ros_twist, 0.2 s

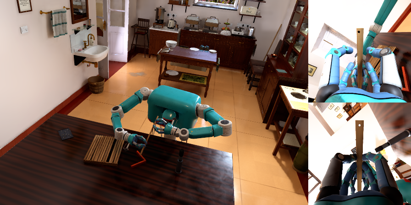R 574 16 1015, 1 100 0, -98 1 -17, 16, tips 0 -15 122, 15 0 121, 0 14 121, -15 0 122. L 442 30 1110, 0 -100 1, -99 0 -17, 45, tips 0 30 123, 29 0 123, 0 -29 123, -29 0 123. Base. Camera 1720 569 2069, -80 -36 -49, -45 89 8

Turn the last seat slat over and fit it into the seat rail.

right_twist: {linear: {x: 0.000, y: 0.000, z: 0.000}, angular: {x: 0.00, y: 0.00, z: 0.00}}
right_gripper: {position: 0.001}
right_thumb: {thumb_x: 0.000, thumb_y: 0.000, thumb_z: 0.000}
right_index: {index_x: 0.000, index_y: 0.000, index_z: 0.000}
right_middle: {middle_x: 0.000, middle_y: 0.000, middle_z: 0.000}
right_ring: {ring_x: 0.000, ring_y: 0.000, ring_z: 0.000}
left_twist: {linear: {x: -0.001, y: 0.006, z: -0.001}, angular: {x: 0.00, y: 0.00, z: 0.00}}
left_gripper: {position: 0.046}
left_thumb: {thumb_x: 0.000, thumb_y: 0.000, thumb_z: 0.000}
left_index: {index_x: 0.000, index_y: 0.000, index_z: 0.000}
left_middle: {middle_x: 0.000, middle_y: 0.000, middle_z: 0.000}
left_ring: {ring_x: 0.000, ring_y: 0.000, ring_z: 0.000}
cmd_vel: {linear: {x: 0.000, y: 0.000}, angular: {z: 0.00}}
